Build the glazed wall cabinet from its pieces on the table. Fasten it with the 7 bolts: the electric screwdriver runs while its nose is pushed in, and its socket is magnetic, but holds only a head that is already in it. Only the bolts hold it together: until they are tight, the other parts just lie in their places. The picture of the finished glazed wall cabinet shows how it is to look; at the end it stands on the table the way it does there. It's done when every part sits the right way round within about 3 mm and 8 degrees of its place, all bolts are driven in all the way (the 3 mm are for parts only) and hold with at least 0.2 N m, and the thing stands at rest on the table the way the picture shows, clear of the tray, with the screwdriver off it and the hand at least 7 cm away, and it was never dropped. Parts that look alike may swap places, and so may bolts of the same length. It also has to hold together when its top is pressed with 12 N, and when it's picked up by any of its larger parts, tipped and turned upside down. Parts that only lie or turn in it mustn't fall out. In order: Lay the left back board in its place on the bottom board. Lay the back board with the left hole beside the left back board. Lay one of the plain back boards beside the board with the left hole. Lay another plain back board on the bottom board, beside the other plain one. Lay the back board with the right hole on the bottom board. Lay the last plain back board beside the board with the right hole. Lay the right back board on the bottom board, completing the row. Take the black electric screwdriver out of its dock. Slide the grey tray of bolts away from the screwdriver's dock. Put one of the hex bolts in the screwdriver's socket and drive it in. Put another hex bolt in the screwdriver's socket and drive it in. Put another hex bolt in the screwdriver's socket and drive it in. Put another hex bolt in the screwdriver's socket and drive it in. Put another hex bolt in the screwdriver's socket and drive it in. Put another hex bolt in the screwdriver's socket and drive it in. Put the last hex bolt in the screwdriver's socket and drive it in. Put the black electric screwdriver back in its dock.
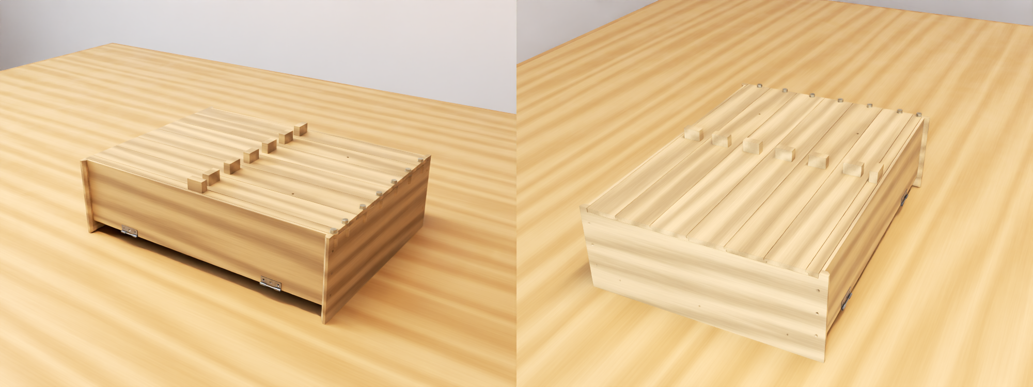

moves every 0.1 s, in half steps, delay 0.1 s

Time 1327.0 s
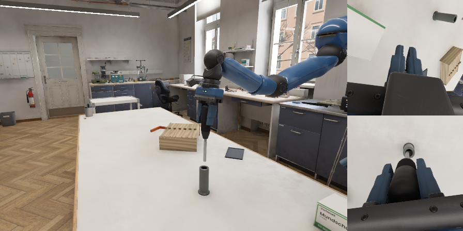C513 R525552434486598488436500577036e604519468 L618571383437573526444433549007e712579393

R502496500500500500500
hold
hold
hold
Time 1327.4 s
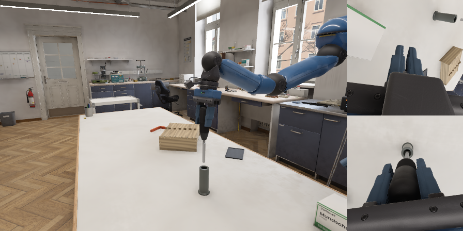C513 R525552434486598488437500577036e604519468 L619571383436573526444433549007e712579393

hold
hold
hold
hold
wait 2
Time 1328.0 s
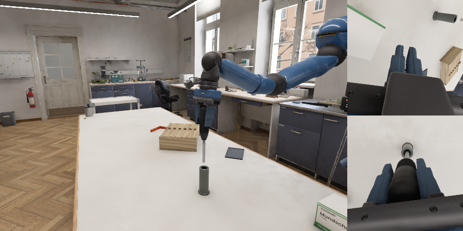C513 R524553434486598488437500577036e604519468 L618571383436573526444433549007e712579393

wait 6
R502500500
R502512500
R504526500
R504542500
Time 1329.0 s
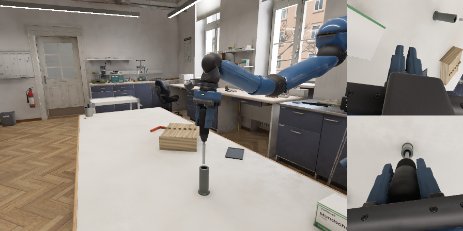C513 R525556434486598488437500577036e605521469 L619571383436573526444433549007e712579393

R502550500
R500554502
R500556502
R500558502
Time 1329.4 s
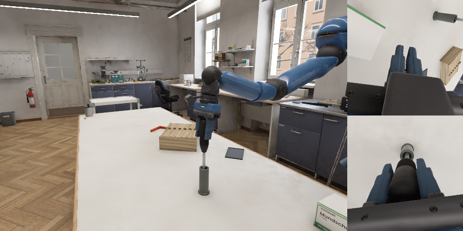C513 R525568434486598488437500577036e607525469 L618571383437573526444433549007e712579393

R502556500
R502542500
R502528500
R502516500
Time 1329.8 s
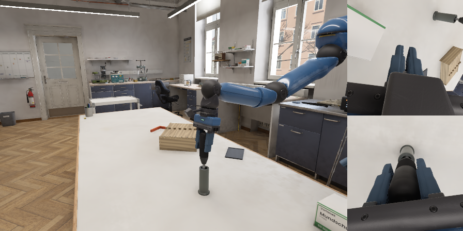C513 R525579434486598488437500577036e608528470 L618571383437573526444433549007e712579393

R504510500
R504508498
R502510498
R502510500
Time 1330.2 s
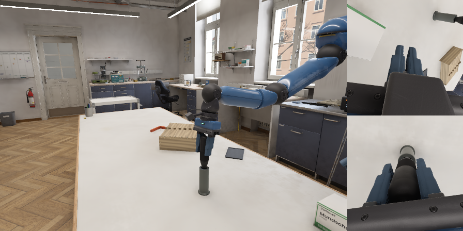C513 R525582434486598488437500577036e608529470 L618571383436573526444433549007e712579393

R504508500
hold
hold
hold
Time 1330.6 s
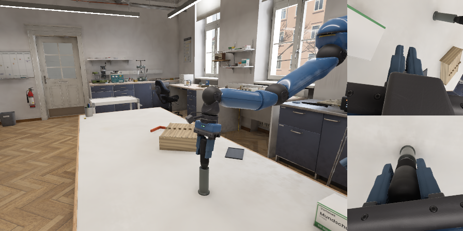C513 R525584434485598488437500577036e609530470 L618571383437573526444433549007e712579393

hold
hold
R502496500500500500524
R500498500
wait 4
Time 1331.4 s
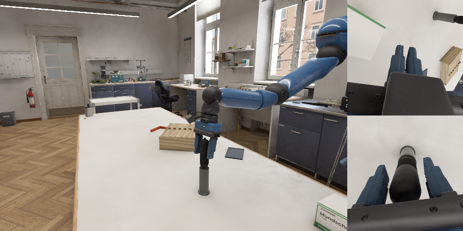C513 R525583433485598488437500577060e608529470 L619571383436573526444433549007e712579393

hold
R502488500
R502466500
R500444500
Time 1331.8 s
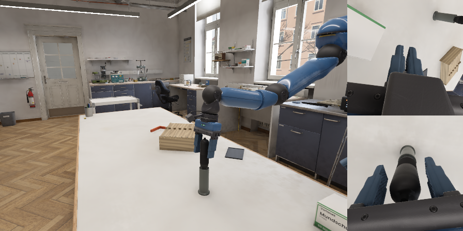C513 R525580434485598488437500577060e608529470 L619571383436573526444433549007e712579393

R496428500
R496420502
R500420502
R502432502
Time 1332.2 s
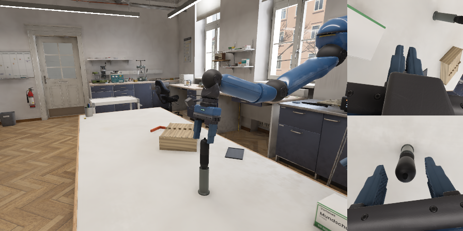C513 R525564434485598488437500577060e606524469 L619571383436573526444433549007e712579393

R502448500
R500468498
R502488498
hold
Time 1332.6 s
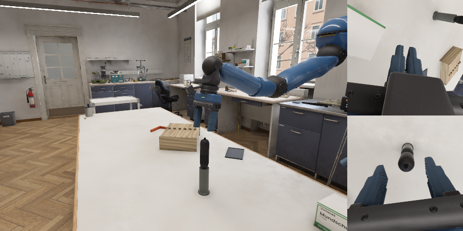C513 R525556434485598488437500577060e605521469 L619571383436573526444433549007e712579393

hold
hold
hold
hold
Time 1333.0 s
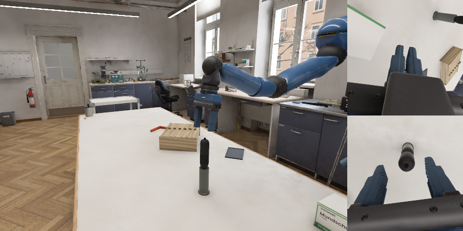C513 R525556434486598488437500577060e605521469 L619571383436573526444433549007e712579393

hold
hold
hold
hold
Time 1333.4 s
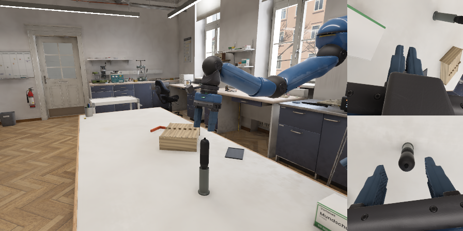C513 R525556434486598488437500577060e605521469 L619571383436573526444433549007e712579393

done
